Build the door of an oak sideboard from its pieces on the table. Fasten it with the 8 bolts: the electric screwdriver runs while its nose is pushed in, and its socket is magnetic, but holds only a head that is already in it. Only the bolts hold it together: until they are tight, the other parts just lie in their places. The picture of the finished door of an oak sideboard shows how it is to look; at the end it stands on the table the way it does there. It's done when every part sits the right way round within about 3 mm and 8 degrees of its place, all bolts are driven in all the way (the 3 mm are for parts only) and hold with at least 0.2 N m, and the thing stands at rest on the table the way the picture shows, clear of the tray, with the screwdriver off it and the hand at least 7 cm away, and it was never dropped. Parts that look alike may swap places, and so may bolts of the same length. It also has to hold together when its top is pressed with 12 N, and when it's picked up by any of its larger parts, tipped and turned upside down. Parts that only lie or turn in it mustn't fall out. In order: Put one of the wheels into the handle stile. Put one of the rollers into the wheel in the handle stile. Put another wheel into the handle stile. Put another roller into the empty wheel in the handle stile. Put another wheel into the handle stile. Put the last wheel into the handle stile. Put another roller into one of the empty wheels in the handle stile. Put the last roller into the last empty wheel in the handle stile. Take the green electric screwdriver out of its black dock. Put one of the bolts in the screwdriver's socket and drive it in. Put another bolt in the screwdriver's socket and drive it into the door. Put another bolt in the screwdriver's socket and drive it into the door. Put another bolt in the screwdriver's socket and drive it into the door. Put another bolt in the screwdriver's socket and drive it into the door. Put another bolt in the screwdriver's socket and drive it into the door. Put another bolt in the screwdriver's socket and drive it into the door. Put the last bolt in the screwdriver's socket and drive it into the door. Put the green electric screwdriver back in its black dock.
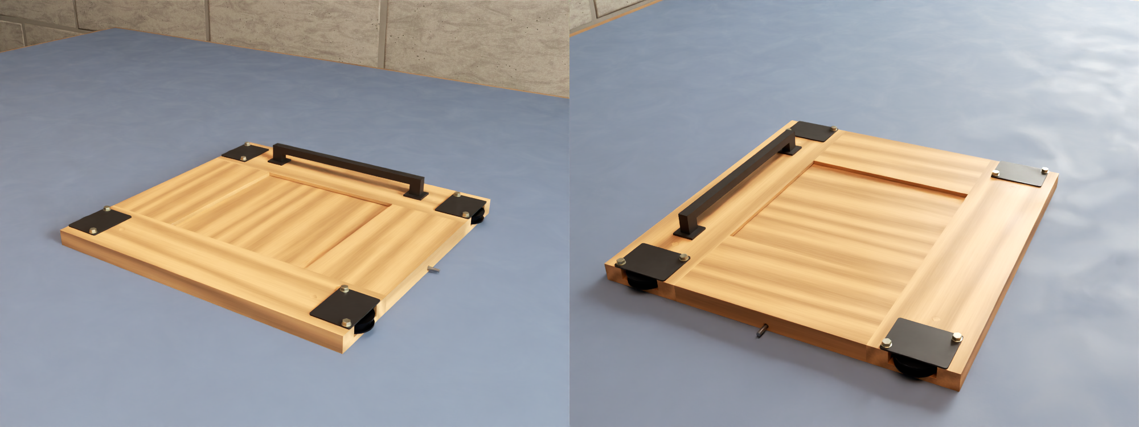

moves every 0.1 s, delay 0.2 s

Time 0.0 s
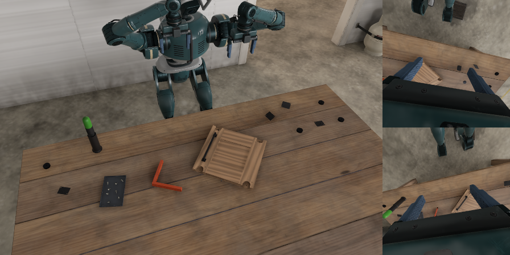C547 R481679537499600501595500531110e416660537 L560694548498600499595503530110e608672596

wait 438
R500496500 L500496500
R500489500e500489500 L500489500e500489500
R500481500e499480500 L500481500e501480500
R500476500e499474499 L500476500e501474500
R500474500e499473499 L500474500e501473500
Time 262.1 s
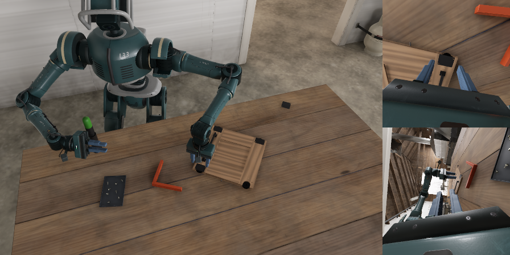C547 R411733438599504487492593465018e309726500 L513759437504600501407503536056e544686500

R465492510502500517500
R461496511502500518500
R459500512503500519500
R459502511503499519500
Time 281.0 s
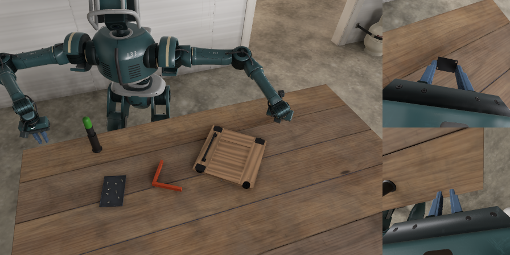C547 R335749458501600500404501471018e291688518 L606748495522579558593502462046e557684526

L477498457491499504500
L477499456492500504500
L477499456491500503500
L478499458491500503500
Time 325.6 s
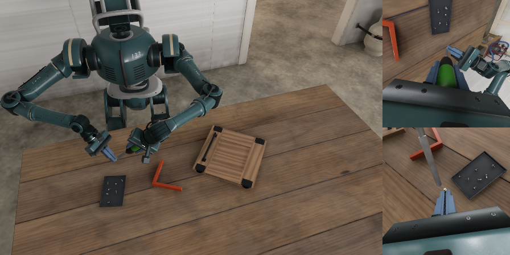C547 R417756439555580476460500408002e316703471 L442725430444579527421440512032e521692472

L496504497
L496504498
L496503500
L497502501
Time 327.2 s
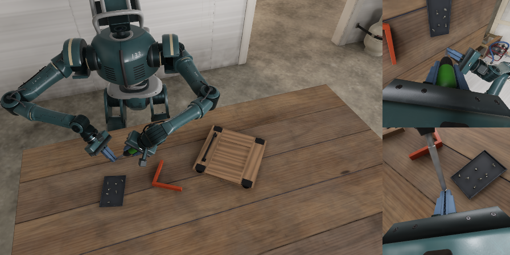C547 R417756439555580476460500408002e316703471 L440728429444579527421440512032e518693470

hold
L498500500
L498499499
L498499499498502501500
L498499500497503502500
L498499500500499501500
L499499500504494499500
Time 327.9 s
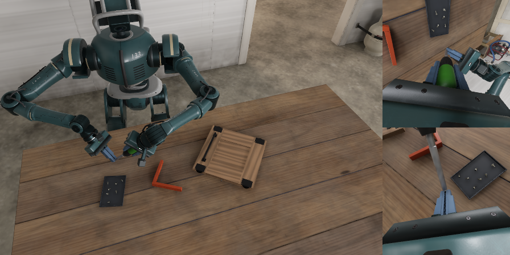C547 R417756439555580476460500408002e316703471 L439728428445579527422440515032e518693470

hold
L500500501499500501500
R501499501500500499500 L500500501498502502500
L500501501
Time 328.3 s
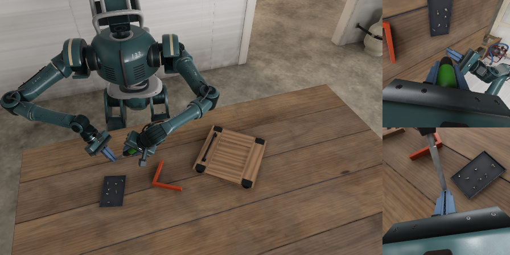C547 R417756439555580476460500408002e316703471 L439728428445579527421440511032e518693470

L499501500497503502500
L499500500494507503500
L499500500493508503500
L499500501493508503500
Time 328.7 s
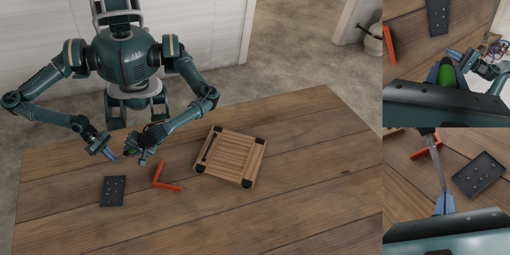C547 R417756439555580476460500408002e316703471 L439728429444578527422439517032e518693470

L499501500493508504500
L500501500493509504500
L499501500493509503500
L499501500493509503500
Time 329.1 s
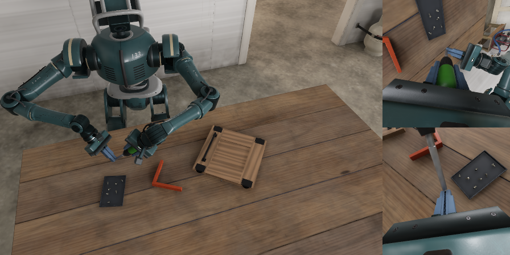C547 R417756439555580476460500408002e315703471 L440728428444578526429438533032e518694470

L499501500493508503500
L499501500493508503500
L499501500493509503500
L498501500493509503500
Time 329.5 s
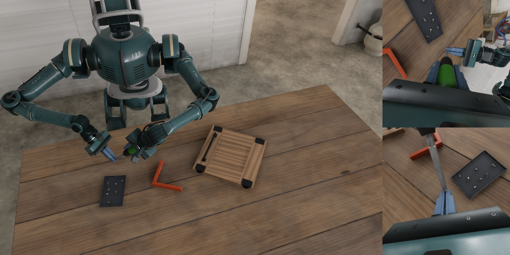C547 R417756439555580476460500408002e316703471 L440728428444579526438439550032e518695470

L498500500493508503500
L499500500493508504500
L499500501493509504500
R501499500 L499501501493509504500
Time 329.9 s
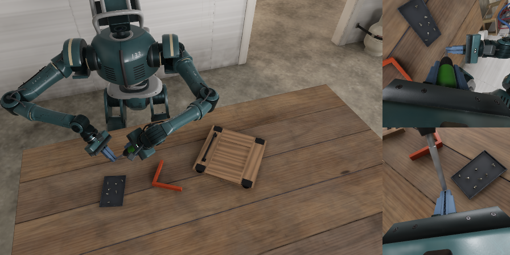C547 R417756439555580476460500408002e316703471 L440728428444579526447442562032e517696470

L499501501493509503500
L499500501493508503500
L499500501493508503500
L499500501493509504500
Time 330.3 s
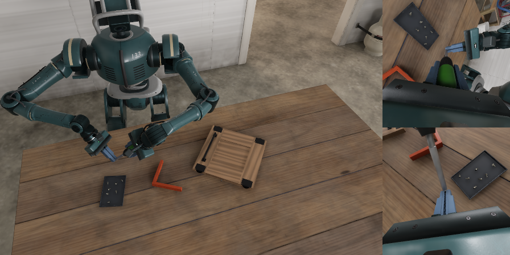C547 R417756439555580476460500408002e316703471 L440728428444579525459447574032e517696470

L500500500494509504500
L499500500494509503500
L499500500493509503500
L499500501493508503500
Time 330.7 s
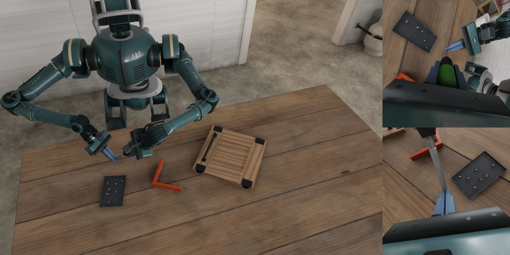C547 R417756439556580476460500408001e316703471 L440729428443578525472453584032e517697471

L500500501496505503500
hold
hold
hold
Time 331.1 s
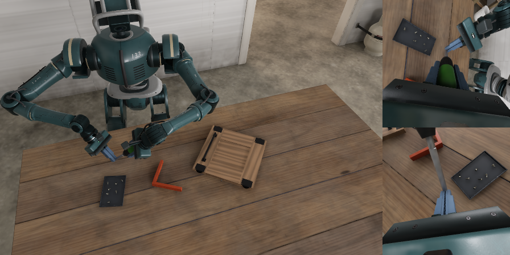C547 R417756439556580476460500408001e315703471 L440729428443578524482459589032e517698471

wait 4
R500500499500500500514
R500500500500500500511
hold
R500501500
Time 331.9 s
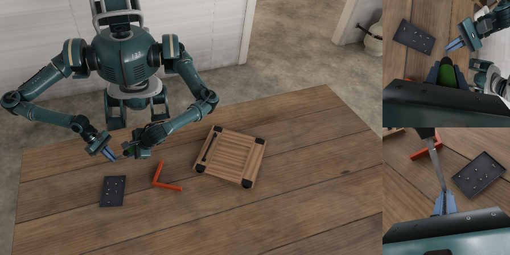C547 R417756438555580476460500408010e316703471 L440729428443578524482459589032e517698471

R500501500
hold
hold
hold
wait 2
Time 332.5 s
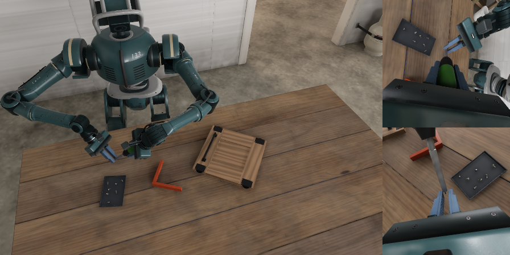C547 R417756439556580476460500408012e316703471 L440729428442578524482459589032e517698471

hold
hold
hold
hold
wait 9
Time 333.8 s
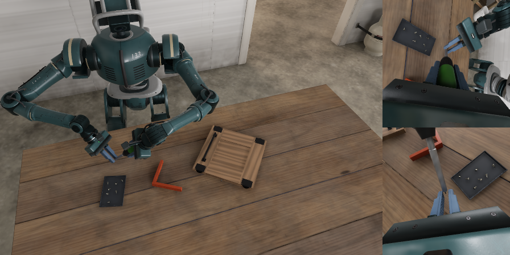C547 R417756439556580476460500408012e316703471 L440729428442578524482459589032e517698471

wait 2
R499499500 L500498499
R498497501 L502497499
R497496502 L505494498
R497495501501502500500 L510490496500499499500
R497494499504505500497e500493498 L516486495501498497500
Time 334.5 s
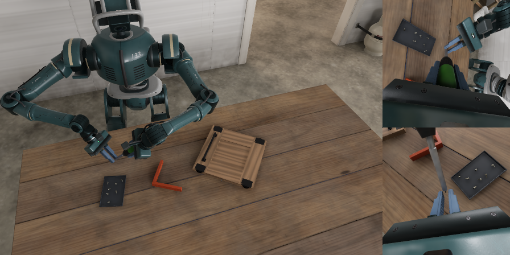C547 R417756439556580476460500408012e315703472 L440729428442578524482459589032e517698471

R498495498507508501507 L525484494502496496500
R499497496508510502500 L533485494503493494500
R501500494510512502500 L541486495503491492500
R501502492511514502500 L546488496503490491500
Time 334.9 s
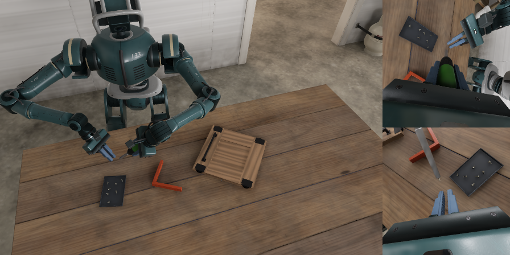C547 R416753439553581476454505412009e315701471 L447723426445580524477458588032e519694471

R502503492510515502500 L549492496504490491500
R502503492510515503500 L551495496504489490500
R502504493510515503500 L550496498503488490500
R502504493509515503500 L549496499502489491500
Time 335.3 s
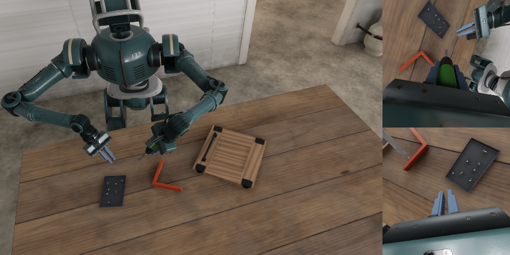C547 R417754435546586479436516425009e319701467 L467718424452586520459458581032e527689475

R501504493509516503500 L552497497502488491500
R501504492509516503500 L553497496502488490500
R502504492509516503500 L551497496502488490500
R502503493508516503500 L550499497502487491500
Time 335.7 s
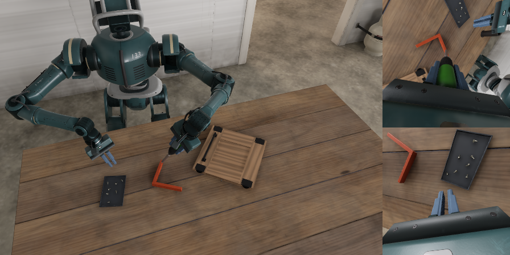C547 R418755432537591483420522445009e325702463 L490717423462591516439463570032e534685481

R502503493508516503500 L551501499501487491500
R503504493507516504500 L550502500501487491500
R503505494507516504500e515497491 L549501499500487491500
R502505494507516504500 L548502499500487492500e507493508
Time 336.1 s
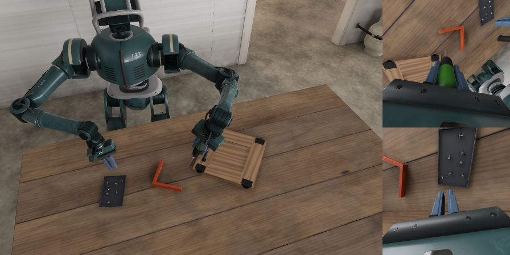C547 R419757427528595487407524473009e333703459 L515717422474596511420472554032e539682487

R503504493506516504500e516500493 L549504499500487492500
R504505493505517505500 L550506498499487491500e503496504
R503506493506517505500 L550509497499486491500
R503503493505517504500 L550508496498486492500
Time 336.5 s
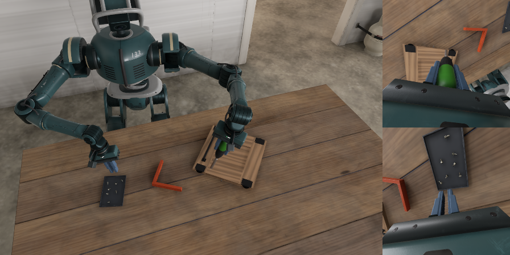C547 R420759425520597490402520495009e338701456 L534718422483598508410482538032e541680489

R502506494504517505500 L550511498498486492500
R501507493504517505500 L545514498498488493500
R502506493504517505500 L538516499498489493500
R502505494504516505500 L527516500498491494500
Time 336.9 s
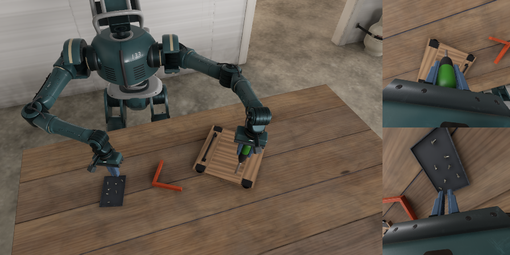C547 R422761421511599494403512523009e346703454 L556722421494600504402494518032e541680489

R502504496503514505500 L516513501499494496500
R501503498502511504500 L509509501499497498500
R500503499501508503500
R500502499500504501500
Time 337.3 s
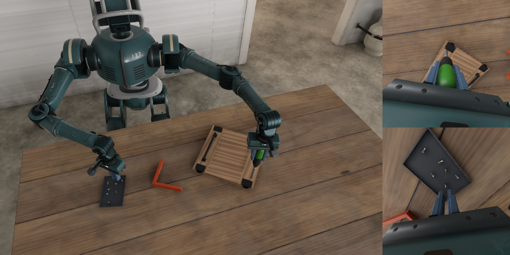C547 R423764418502600498411503546009e353703452 L569729421502600501400502505032e541681489

L499499500500500500500
R500500500500500500500
R500500500
hold
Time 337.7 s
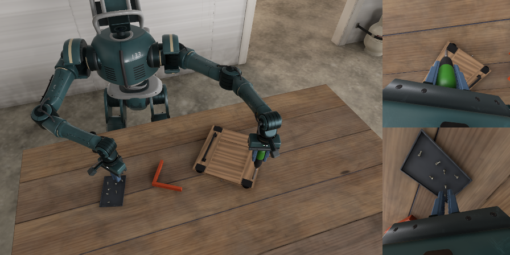C547 R423765418499600499415500552009e355704452 L569730421503600500400503504032e541682489

hold
hold
hold
hold
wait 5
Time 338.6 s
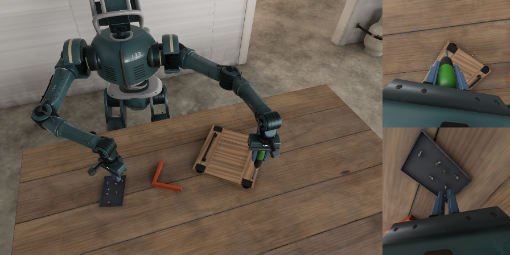C547 R423765418499600499415500552009e355704452 L569730421503600500400503504032e541682489

hold
hold
hold
hold
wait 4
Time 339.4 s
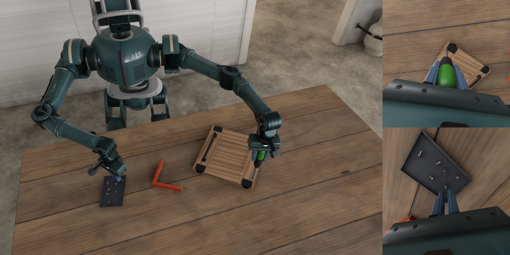C547 R423765417499600499415500552009e355704452 L569730421503600500400503504032e541682489

hold
hold
hold
hold
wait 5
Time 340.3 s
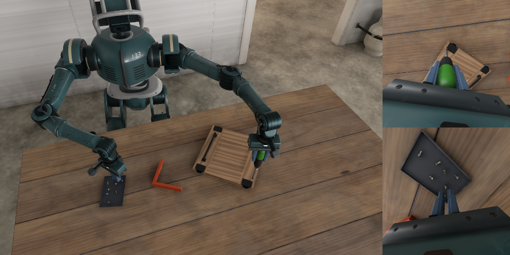C547 R423765418499600499415500552009e355704452 L569730421503600500400503504032e541682489

hold
hold
hold
hold
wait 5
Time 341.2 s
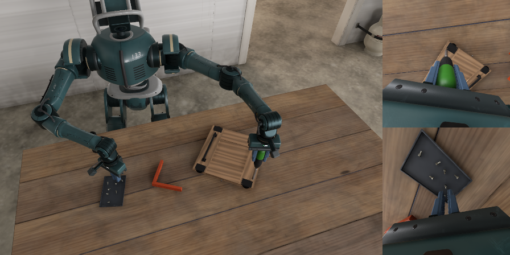C547 R423765418499600499415500552009e355704452 L569730421503600500400503504032e541682489

hold
R500501500500501500500
R500503500500503500500 L499500499
R501506500500505500500 L499501497
R501509500500508500500 L499502497
R500510501500508500500 L499502498
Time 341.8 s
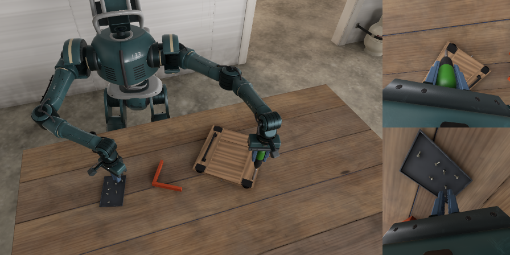C547 R423766417499600499417500556009e355704452 L569731420503600500400503504032e541682489

R500508501500505500500 L499502498
R500506500500503500500 L499502499
R500505499 L500502500
R500503500 L500502500
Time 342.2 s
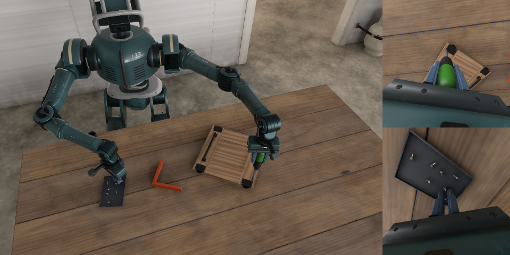C547 R423770417499600499422500563009e355706452 L569732420503600500400503504032e540683488

L500501500
R500501500 L500501500
hold
hold
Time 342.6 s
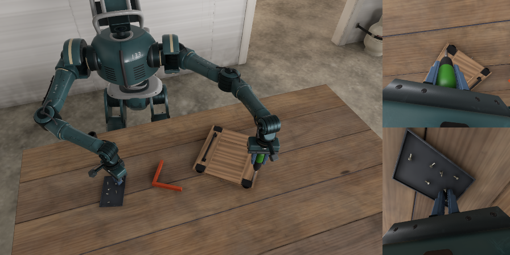C547 R423771417499600499423500563009e356707452 L569733420503600500400503504032e540683488

R499500500500500500491 L500500499
hold
R500501500
hold
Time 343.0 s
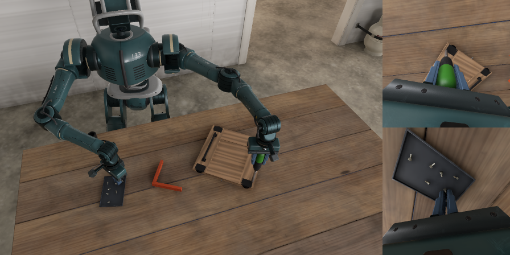C547 R423771417499600499423500563003e356707452 L569734419503600500400503504032e540683487

hold
L500499500
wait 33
L501500501
L500502501
L500504500
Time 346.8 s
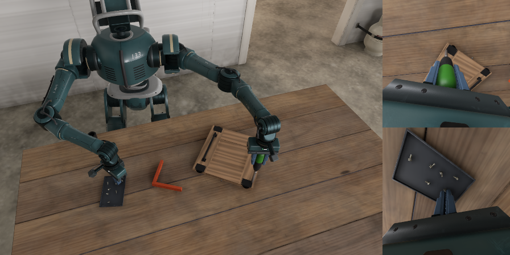C547 R423771417499600499423500563002e356707452 L569734419503600500400502504032e540683487

R500498500 L500506500
R501495500 L500508500
R501492499500498499500 L500508500
R502490498500496499500 L500507500
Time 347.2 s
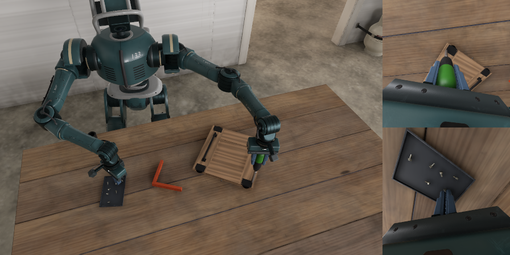C547 R423771417499600499423500563002e356707452 L569734420503600500400503504032e540684488

R503489498500493498500 L500507500
R504489500499489497500
R505491500499486496500
R506493500499484496500 L500507501
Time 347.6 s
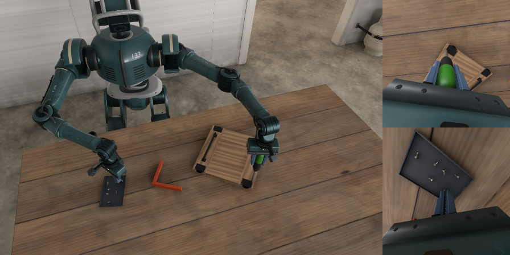C547 R424766417501600499419501558002e355705452 L569735420503600500400503504032e540684488

R507494500498483496500
R508495500498483495500 L501507501
R508496500498484495500
R507496499497484496500 L500507500
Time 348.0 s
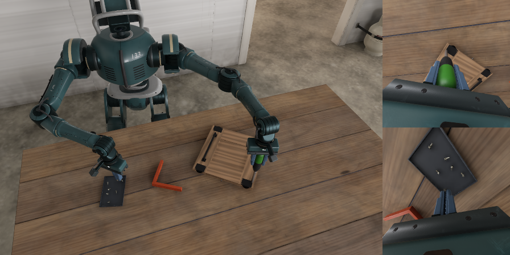C547 R426762418509600498406509534002e353704452 L569735420503600500400503504032e541684488

R507496499496483496500
R508496499496483495500
R508497500497483496500
R508497500496483496500
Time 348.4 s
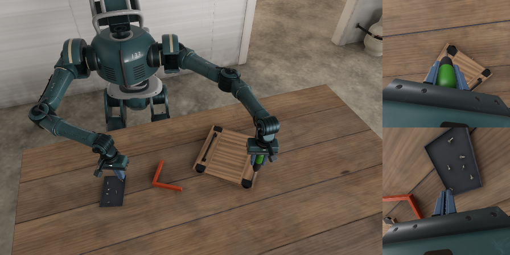C547 R429760418515599496402516512002e352703452 L569735420503600500400503504032e540684488

R509497500496484496500 L500507500
R508497500495484496500
R509497500495484496500 L501507500
R509497500495483496500 L501508500
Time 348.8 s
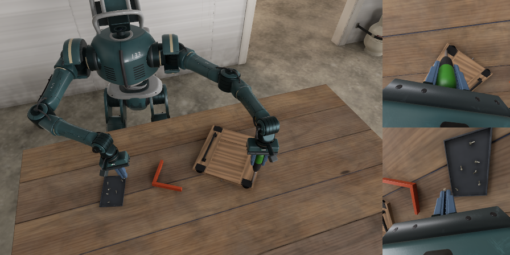C547 R432759419523597496404522486002e351704452 L569735420503600500400503504032e540684488

R509497499495483496500
R508497499494484496500
R509498499494485496500
R509498500494484496500
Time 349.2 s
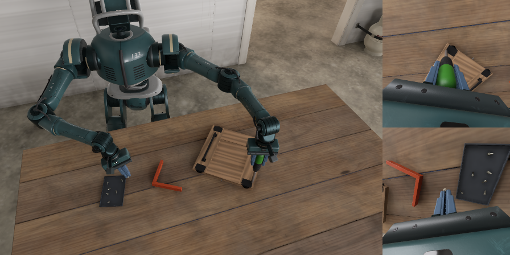C547 R436757419530595495412526460002e351704453 L569735420503600500400503504032e540684488

R509498500493484496500
R509498500493485496500
R509498499493485496500
R508498499492484496500
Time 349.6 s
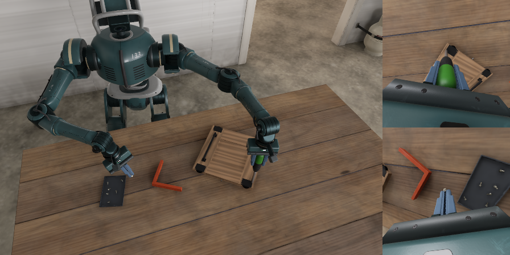C547 R439756420538592494427526437002e350705453 L569735420503600500400503504032e540684488

R508498499492484496500
R509498499492485497500
R509498500491485497500
R509499500491485496500
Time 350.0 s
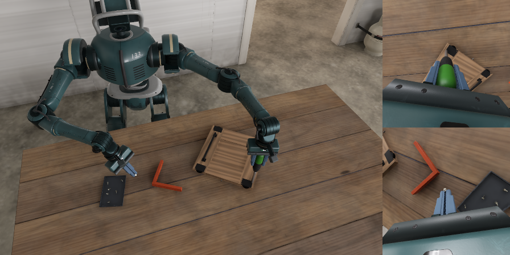C547 R442755420545589493446521419002e350706453 L569735420503600500400503503032e540684488

R508500500491486496500
R508500499491486497500
R508501500491487497500
R506502500493489498500
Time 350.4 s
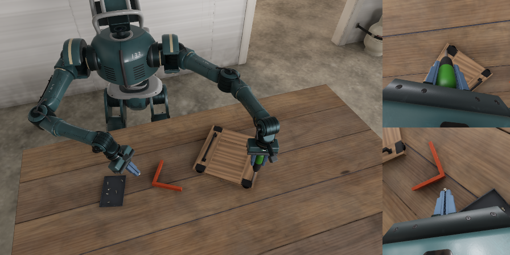C547 R446755420552585492469510405002e350707454 L569735419503600500400503504032e540684488

R504503499495492498500
R503502499497495499500
R502501499498497499500
R501501500499499500500
